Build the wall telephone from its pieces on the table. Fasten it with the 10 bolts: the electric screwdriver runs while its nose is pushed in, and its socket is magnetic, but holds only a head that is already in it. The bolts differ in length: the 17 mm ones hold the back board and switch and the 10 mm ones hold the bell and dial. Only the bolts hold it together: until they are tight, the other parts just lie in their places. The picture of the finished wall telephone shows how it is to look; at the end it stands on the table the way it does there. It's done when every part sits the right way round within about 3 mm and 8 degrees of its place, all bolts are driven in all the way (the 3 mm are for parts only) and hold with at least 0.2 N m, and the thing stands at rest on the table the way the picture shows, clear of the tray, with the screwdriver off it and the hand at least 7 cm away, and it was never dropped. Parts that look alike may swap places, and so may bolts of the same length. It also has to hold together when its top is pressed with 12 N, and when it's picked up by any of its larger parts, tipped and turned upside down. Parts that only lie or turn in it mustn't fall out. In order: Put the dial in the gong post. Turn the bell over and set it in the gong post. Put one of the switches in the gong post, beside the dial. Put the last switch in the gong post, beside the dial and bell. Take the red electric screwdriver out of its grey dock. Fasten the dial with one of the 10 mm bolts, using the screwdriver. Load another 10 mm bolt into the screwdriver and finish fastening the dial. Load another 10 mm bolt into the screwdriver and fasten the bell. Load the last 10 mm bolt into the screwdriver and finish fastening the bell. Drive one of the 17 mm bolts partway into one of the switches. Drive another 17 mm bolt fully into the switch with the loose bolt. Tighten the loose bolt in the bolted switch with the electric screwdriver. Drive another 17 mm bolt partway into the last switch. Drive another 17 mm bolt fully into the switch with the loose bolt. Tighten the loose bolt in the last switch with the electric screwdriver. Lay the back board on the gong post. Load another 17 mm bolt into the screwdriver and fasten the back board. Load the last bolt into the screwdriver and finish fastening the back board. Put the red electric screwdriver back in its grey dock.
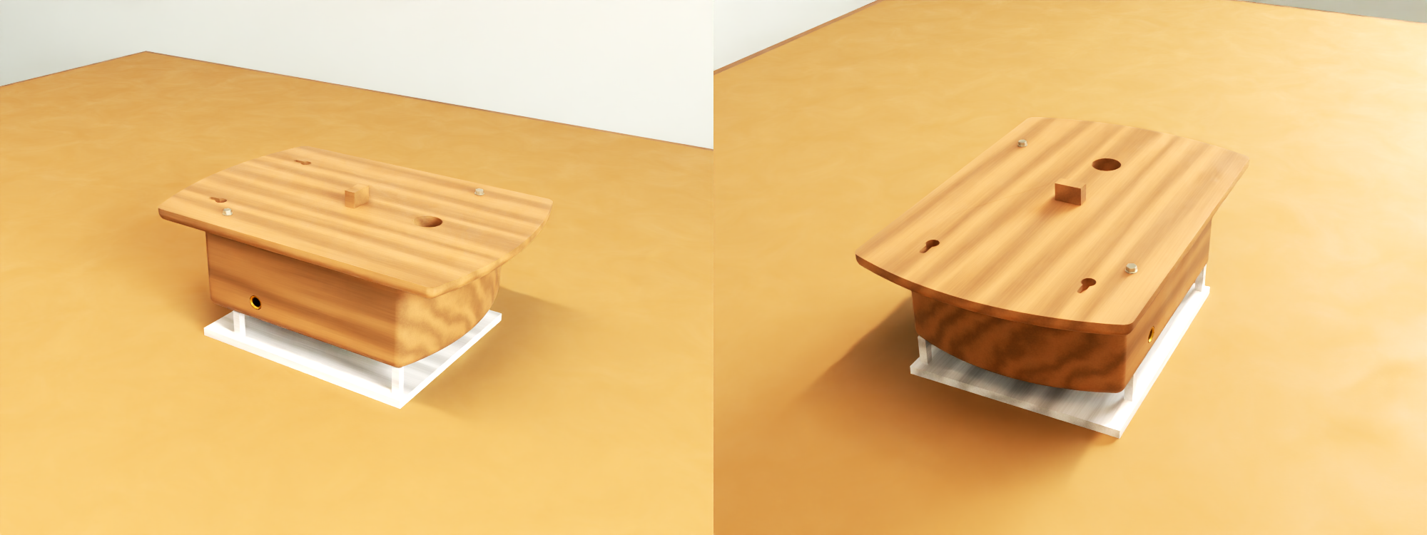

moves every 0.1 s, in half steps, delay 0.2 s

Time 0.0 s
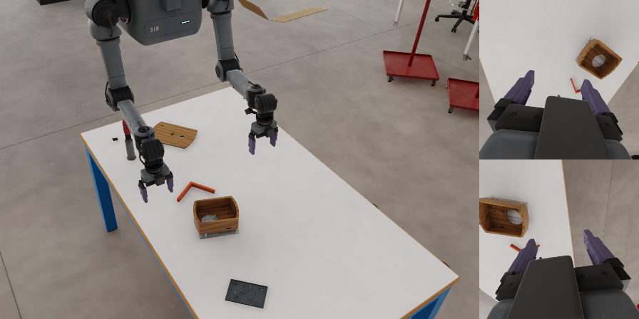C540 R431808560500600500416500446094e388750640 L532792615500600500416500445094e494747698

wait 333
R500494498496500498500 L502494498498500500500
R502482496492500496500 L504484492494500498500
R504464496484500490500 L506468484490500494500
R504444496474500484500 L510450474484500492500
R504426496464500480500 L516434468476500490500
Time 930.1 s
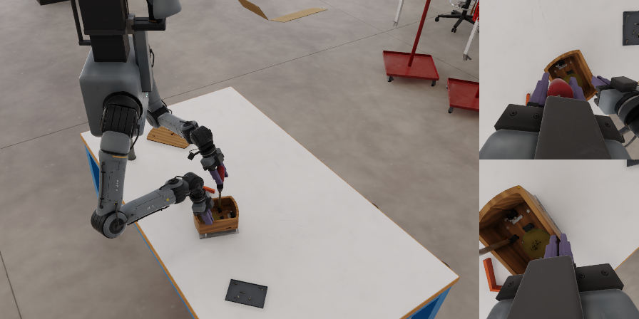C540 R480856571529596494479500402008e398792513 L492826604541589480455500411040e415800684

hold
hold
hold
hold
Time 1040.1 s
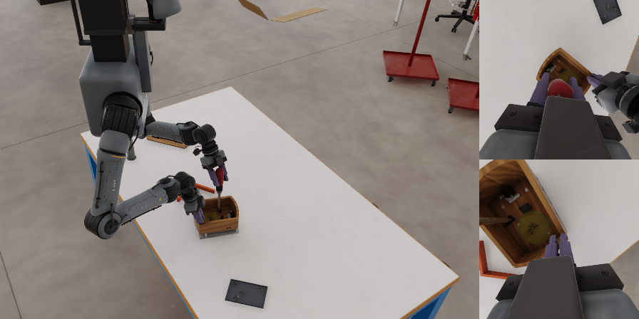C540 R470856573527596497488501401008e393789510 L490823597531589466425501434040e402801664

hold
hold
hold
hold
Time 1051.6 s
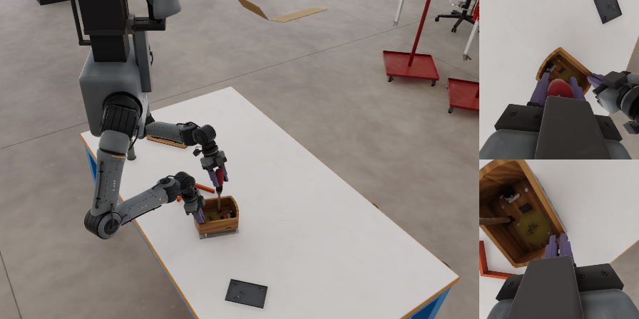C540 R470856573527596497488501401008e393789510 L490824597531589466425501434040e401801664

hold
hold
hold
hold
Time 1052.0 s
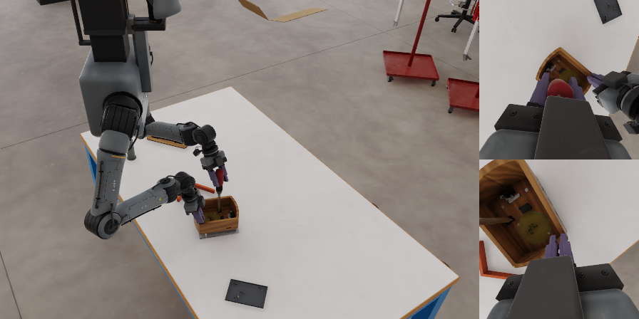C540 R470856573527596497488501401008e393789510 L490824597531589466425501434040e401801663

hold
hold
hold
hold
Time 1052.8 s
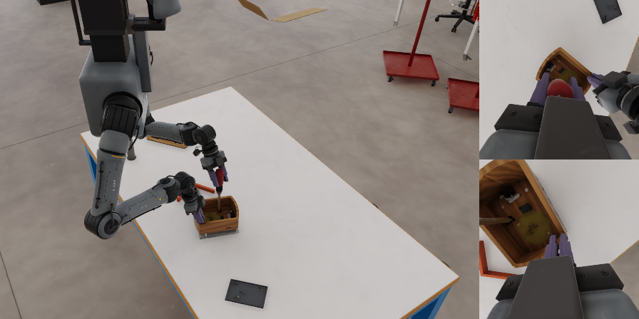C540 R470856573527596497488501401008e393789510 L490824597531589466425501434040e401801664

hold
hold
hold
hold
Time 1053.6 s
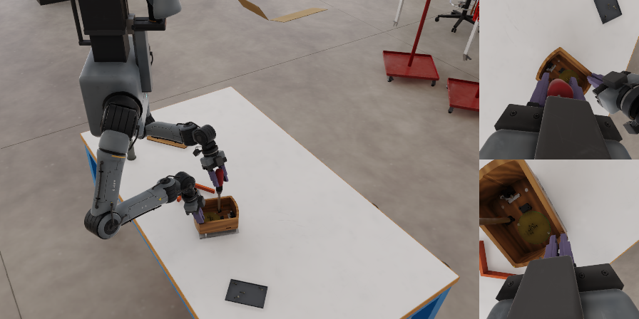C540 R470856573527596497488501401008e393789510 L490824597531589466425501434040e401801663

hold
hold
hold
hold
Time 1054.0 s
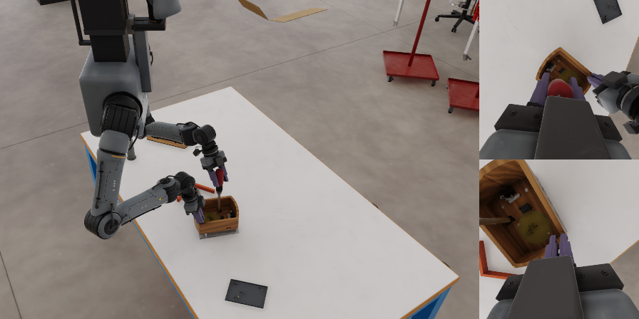C540 R470856573527596497488501401008e393789510 L490824597531589466425501434040e401801663

hold
hold
hold
hold
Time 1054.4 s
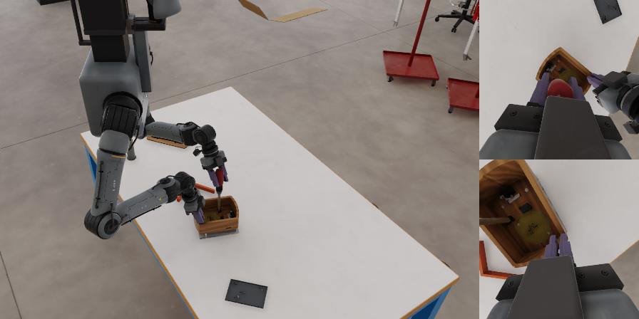C540 R470856573527596497488501401008e393789510 L490824597531589466425501434040e401801664

hold
hold
hold
hold
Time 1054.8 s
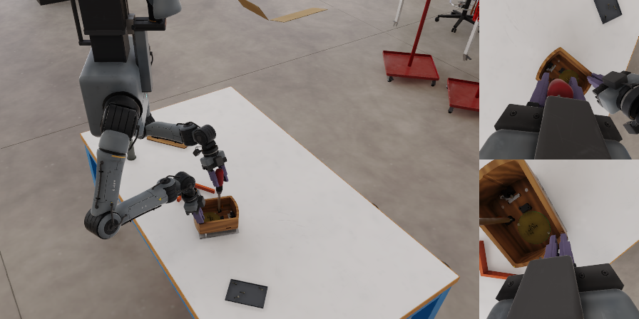C540 R470856573527596497488501401008e393789510 L490824597531589466425501434040e401801664

hold
L498498501
hold
L497498502
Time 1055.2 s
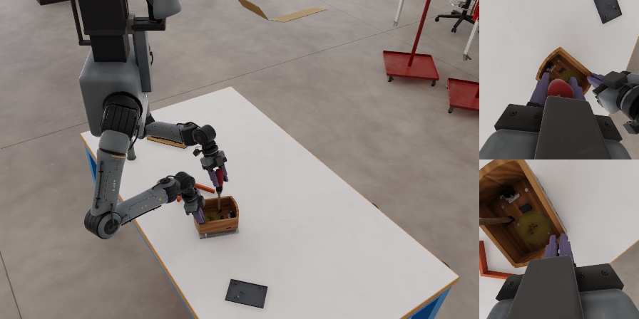C540 R470856573527596497488501401008e393789510 L490824597531589466425501434040e401801664

hold
hold
L498498501
L497500502
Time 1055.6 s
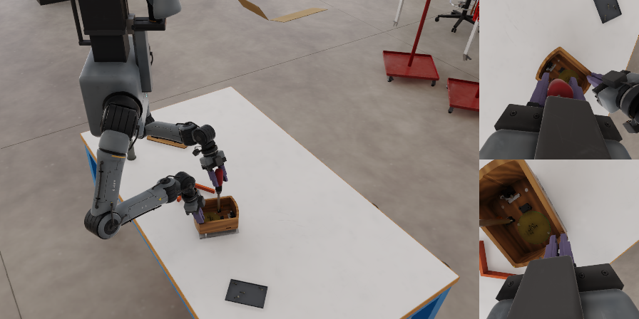C540 R470856573527596497488501401008e393789510 L490824597531589466425501434040e401801664

L497502502
L498502501
L500502500
hold
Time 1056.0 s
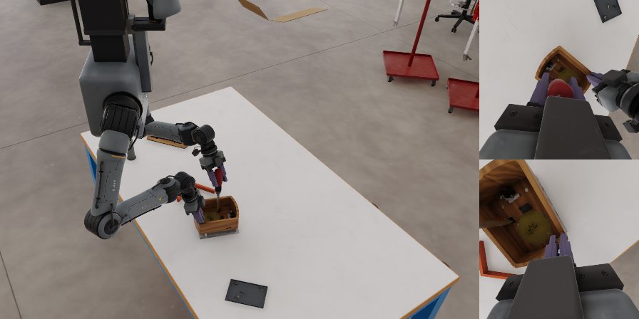C540 R470856573527596497488501401008e393789510 L489825597531589466425501434040e400801665

L501502502
L501502502
L500502500
hold
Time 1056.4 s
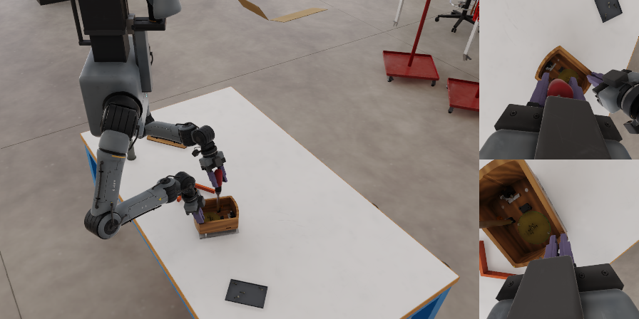C540 R470856573527596497488501401008e393789510 L489825597531589466425501434040e400801664

L501500502
hold
hold
hold
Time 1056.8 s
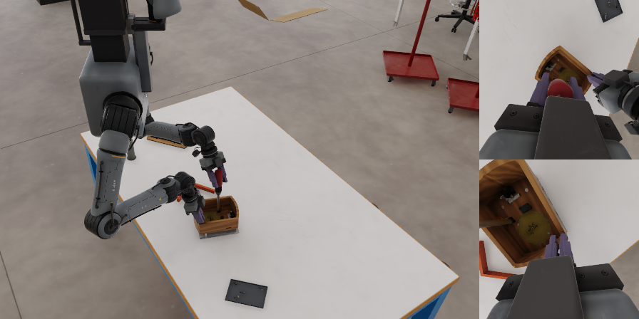C540 R470856573527596497488501401008e393789510 L489825597531589466425501434040e400801664

hold
hold
hold
hold
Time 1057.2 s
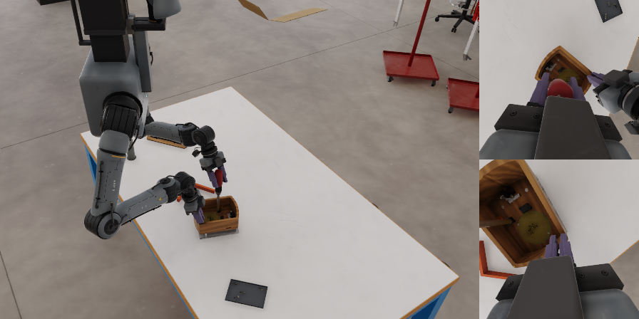C540 R470856573527596497488501401008e393789510 L489825597531589466425501434040e400801664

hold
hold
hold
hold
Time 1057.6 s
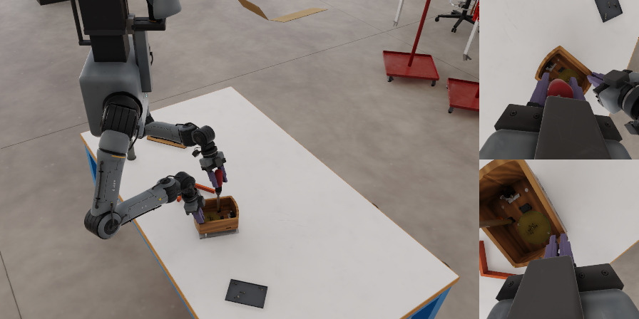C540 R470856573527596497488501401008e393789510 L489825597531589466425501434040e400801664

hold
hold
hold
hold
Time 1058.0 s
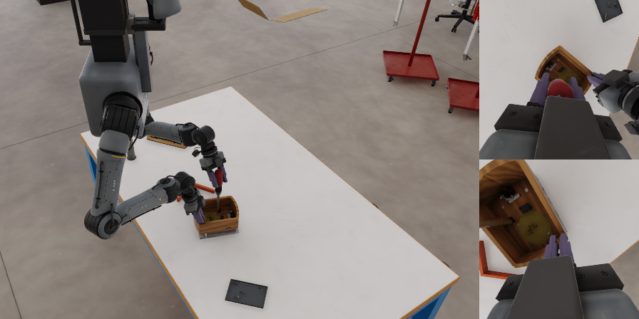C540 R470856573527596497488501401008e393790510 L489825597531589466425501434040e400801664

hold
hold
hold
hold
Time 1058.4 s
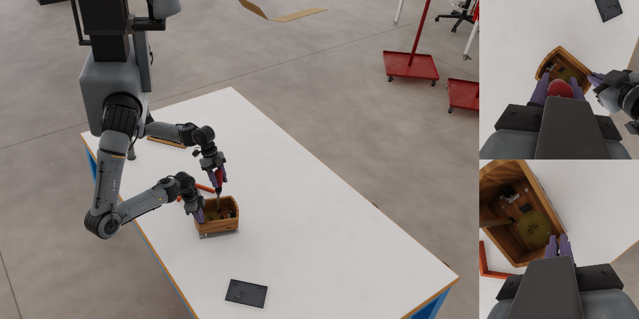C540 R470856573527596497488501401008e393789510 L489825597531589466425501434040e400801664

hold
hold
hold
hold
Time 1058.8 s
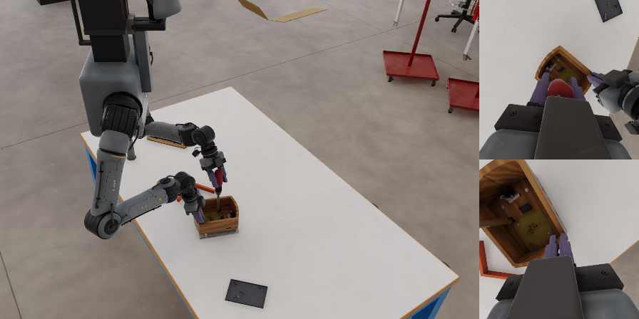C540 R470856573527596497488501401008e393789510 L489825597531589466425501434040e400801664

hold
hold
hold
hold
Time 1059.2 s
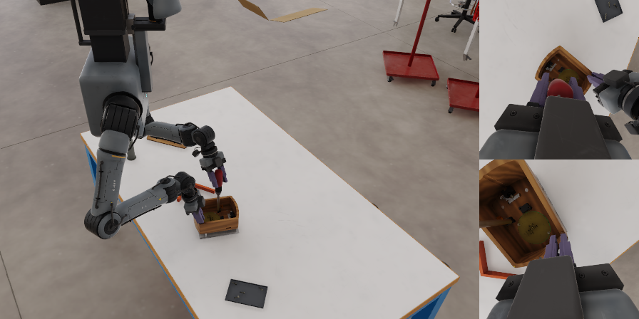C540 R470856573527596497488501401008e393789510 L489825597531589466425501434040e400801664

hold
hold
hold
hold
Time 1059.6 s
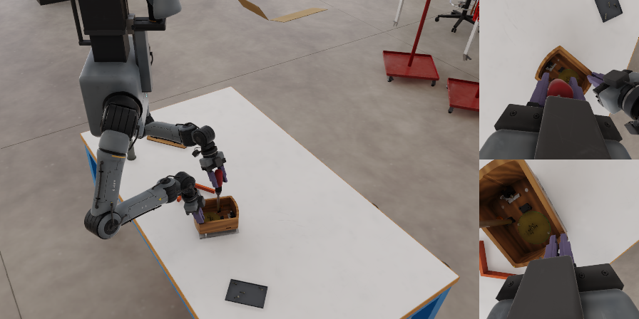C540 R470856573527596497488501401008e393789510 L489825597531589466425501434040e400801664

hold
hold
hold
hold
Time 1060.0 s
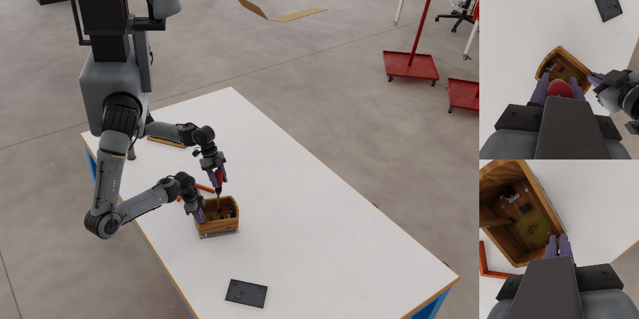C540 R470856573527596497488501401008e393789510 L489825597531589466425501434040e400801664

hold
hold
hold
hold
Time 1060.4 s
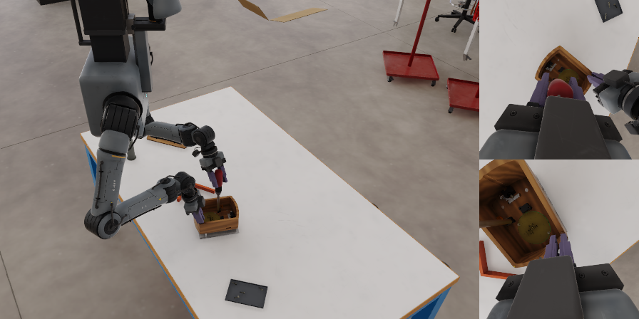C540 R470856573527596497488501401008e393789510 L489825597531589466425501434040e400801664

hold
hold
hold
hold
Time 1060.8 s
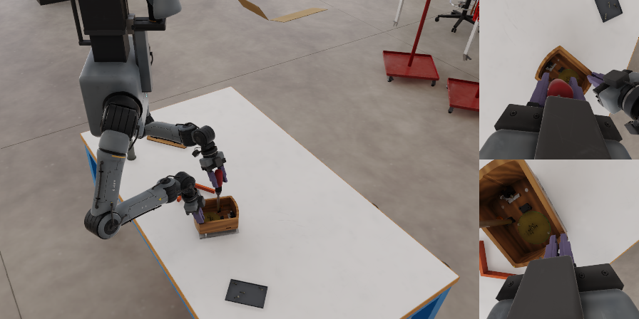C540 R470856573527596497488501401008e393789510 L489825597531589466425501434040e400801664

hold
hold
hold
hold
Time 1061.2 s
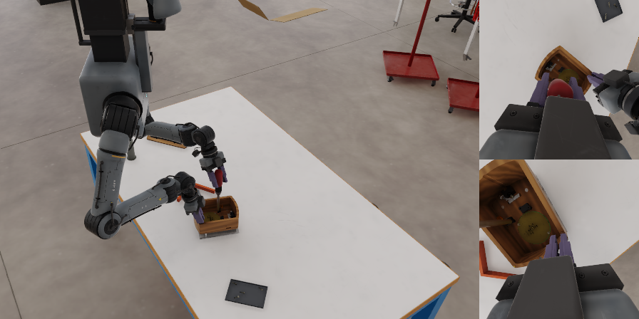C540 R470856573527596497488501401008e393789510 L489825597531589466425501434040e400801664

hold
hold
hold
hold
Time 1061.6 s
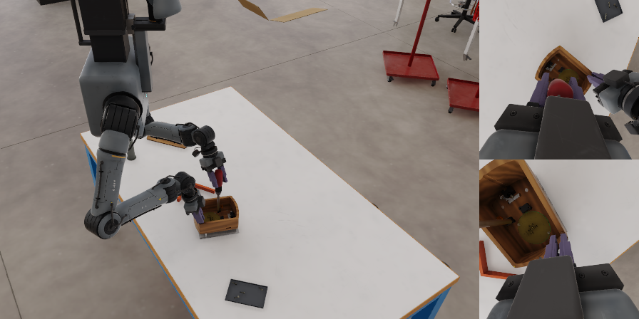C540 R470856573527596497488501401008e393789510 L489825597531589466425501434040e400801664

hold
hold
hold
hold
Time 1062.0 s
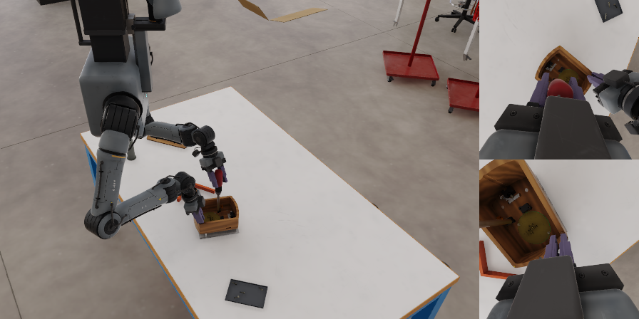C540 R470856573527596497488501401008e393789510 L489825597531589466425501434040e400801664

hold
hold
hold
hold
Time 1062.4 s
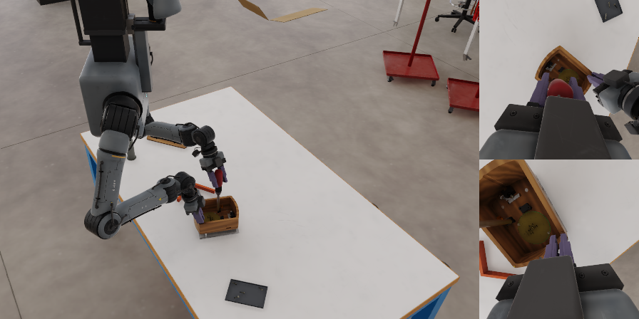C540 R470856573527596497488501401008e393789510 L489825597531589466425501434040e400801664

hold
hold
hold
hold
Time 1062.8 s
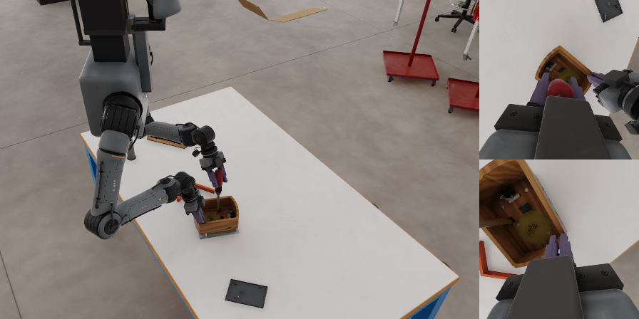C540 R470856573527596497488501401008e393789510 L489825597531589466425501434040e400801664

hold
L498500501
L497498499
L502498499
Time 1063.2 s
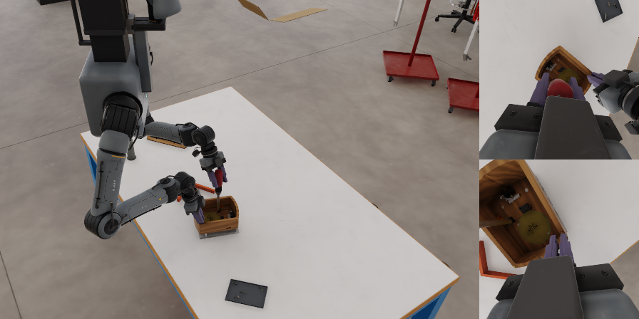C540 R470856573527596497488501401008e393789510 L489825597531589466425501434040e400801664

L506498499
L504498502
L499498505
L497500502
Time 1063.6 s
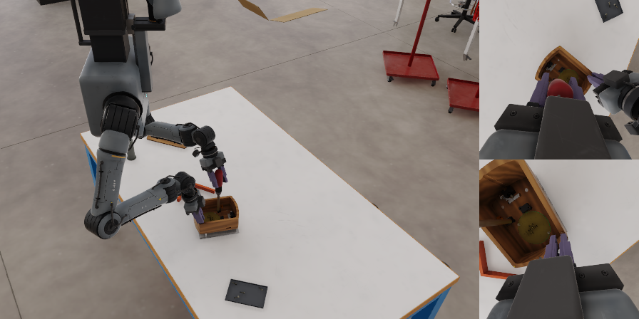C540 R470856573527596497488501401008e393790510 L490825597531589466425501434040e400801664

L500500496
L503500498
L505500504
L499498505
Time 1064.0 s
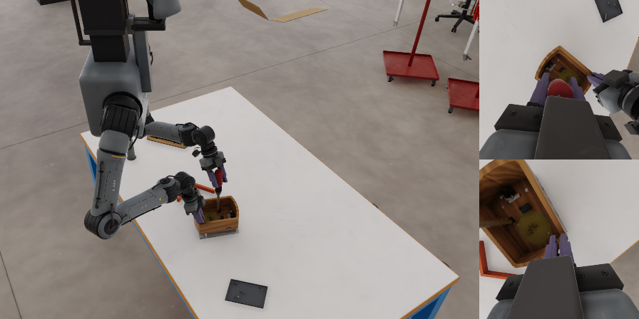C540 R470856573527596497488501401008e393789510 L490826597531589466425501434040e401801664

L493500500
L498500497
L505500497
L504500502
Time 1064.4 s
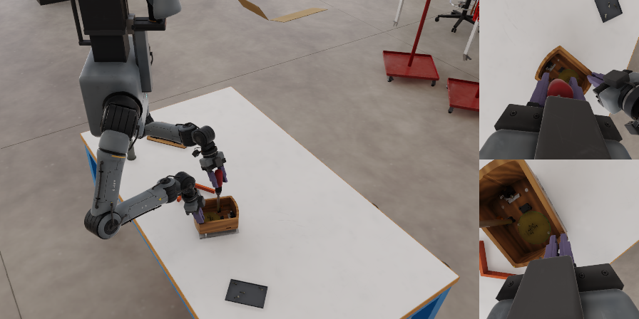C540 R470856573527596497488501401008e393789510 L489826597532589466425501434040e400801665

L497500506
L495500503
L497500495
L502500496
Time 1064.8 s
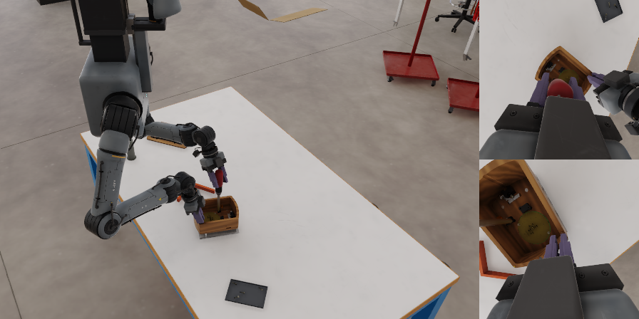C540 R470856573527596497488501401008e393790510 L489826597531589466425501434040e399801664

L506500506
L499500505
L491500501
L498500497
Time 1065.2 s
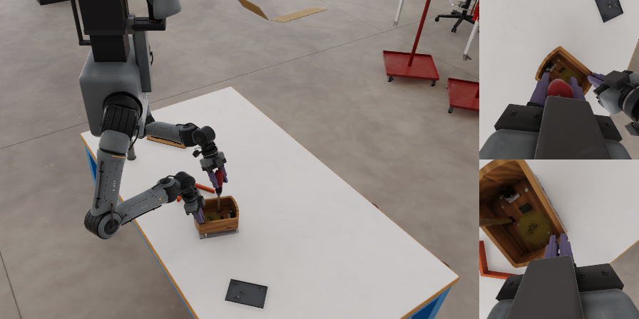C540 R470856573527596497488501401008e393790510 L490826597531589466425501434040e399801664

L506500494
L505500497
L499500503
hold
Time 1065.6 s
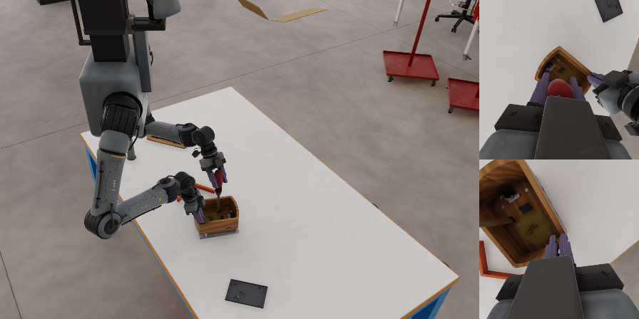C540 R470856573527596497488501401008e393789510 L490826596531589467425501434040e401801664

hold
L498500501
hold
hold
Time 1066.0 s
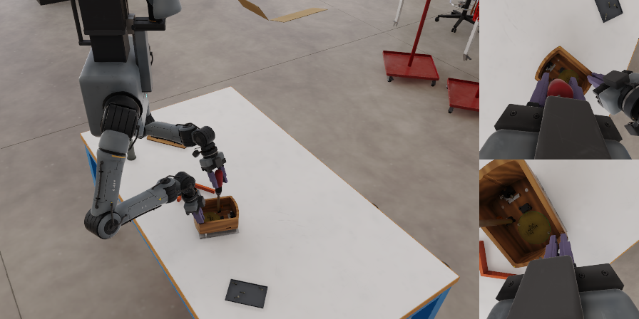C540 R470856573527596497488501401008e393789510 L490826597531589466425501434040e400801664

hold
hold
hold
hold
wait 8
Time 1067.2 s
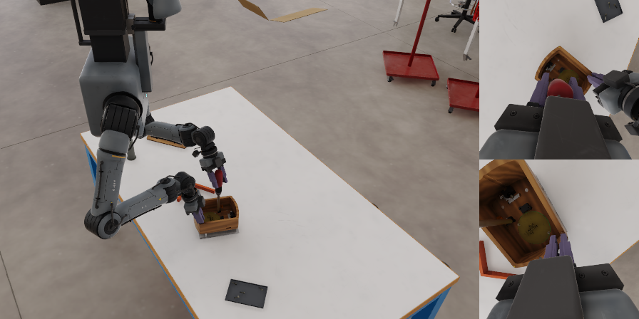C540 R470856573527596497488501401008e393789510 L489826597531589466425501434040e400801665

hold
hold
hold
hold
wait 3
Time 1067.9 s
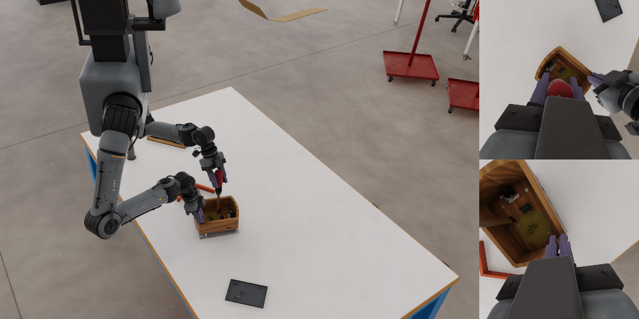C540 R470856573527596497488501401008e393789510 L489826597531589466425501434040e400801665

hold
hold
hold
hold
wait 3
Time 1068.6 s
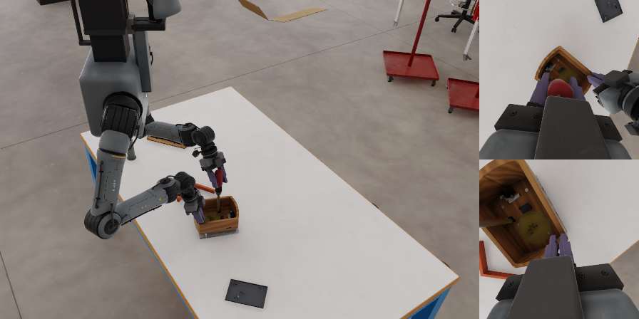C540 R470856573527596497488501401008e393789510 L489826597531589466425501434040e400801665

hold
hold
hold
hold
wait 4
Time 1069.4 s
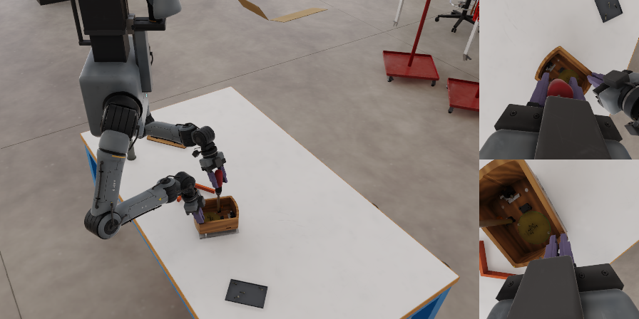C540 R470856573527596497488501401008e393789510 L489826597531589466425501434040e400801665

hold
hold
hold
hold
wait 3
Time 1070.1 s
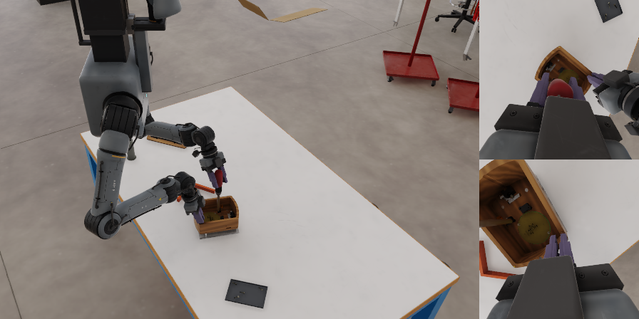C540 R470856573527596497488501401008e393789510 L489826597531589466425501434040e400801665

hold
hold
hold
hold
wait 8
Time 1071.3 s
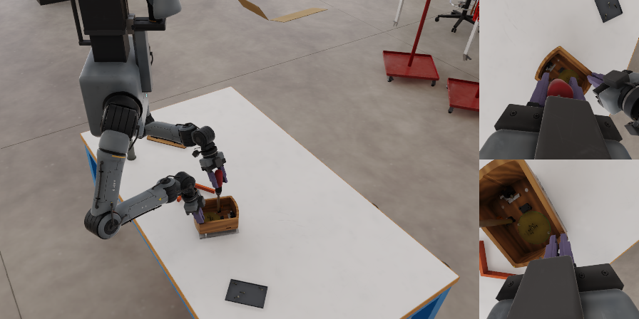C540 R470856573527596497488501401008e393789510 L489826597531589466425501434040e400801665

hold
hold
hold
hold
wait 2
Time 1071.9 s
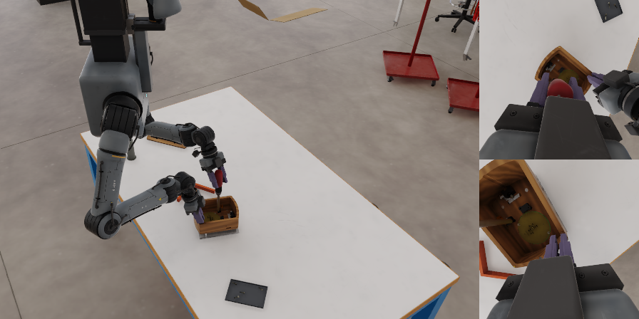C540 R470856573527596497488501401008e393789510 L489826597531589466425501434040e400801665

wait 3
L500504500
L500508500
L501512502
L501512502
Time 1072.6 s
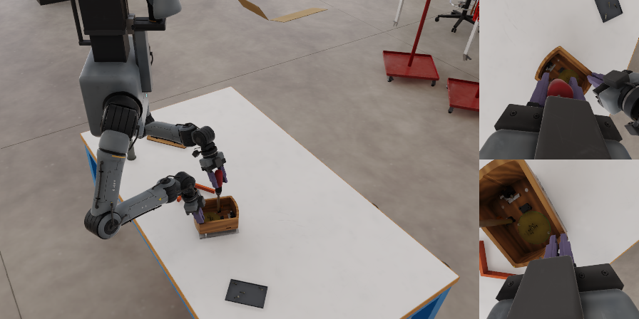C540 R470856573527596497488501401008e393789510 L489826597531589466425501434040e400801665

hold
L499510503
hold
hold
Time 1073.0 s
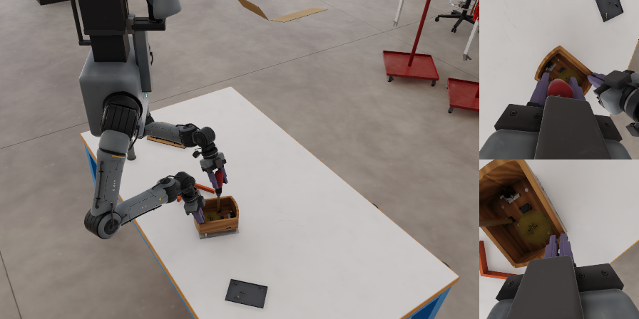C540 R470856573527596497488501401008e393789510 L490827597531589466425501434040e400801664

L501510502
hold
hold
hold
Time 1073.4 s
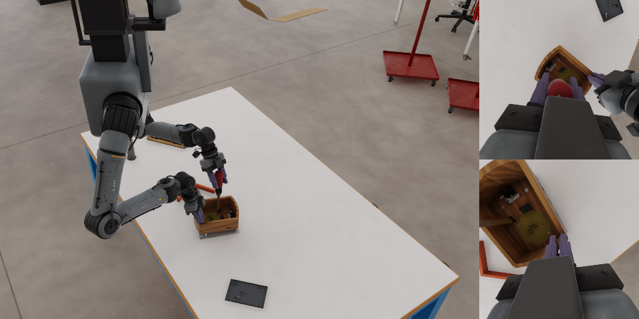C540 R470856573527596497488501401008e393789510 L490827597531589466425501434040e400801664

hold
hold
L499510503
hold
